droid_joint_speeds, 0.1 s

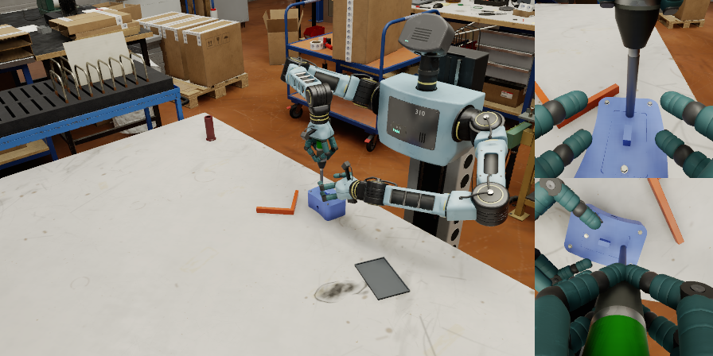R joints 117 48 -100 116 -68 91 -33, 390 -147 191, -3 1 -100, 17 -98 -2, 0, tips 20 -4 125, 19 6 126, -19 9 127, -19 -15 129. L joints 65 38 -86 108 -54 25 -152, 399 -105 107, -4 -95 -30, -100 5 0, 53, tips 19 35 117, 19 -35 117, -19 -35 117, -19 35 118. Torso joints 575. Base. Camera 1352 833 929, -52 -69 -51, -78 63 -6

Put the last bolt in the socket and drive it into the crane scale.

[0.00, 0.00, 0.00, 0.00, 0.00, 0.00, 0.00, 1.00, 0.000, 0.000, 0.000, 0.000, 0.000, 0.000, 0.000, 0.000, 0.000, 0.000, 0.000, 0.000, 0.00, 0.00, 0.00, 0.00, 0.00, 0.00, 0.00, 0.52, 0.000, 0.000, 0.000, 0.000, 0.000, 0.000, 0.000, 0.000, 0.000, 0.000, 0.000, 0.000, 0.000, 0.000, 0.000, 0.00]
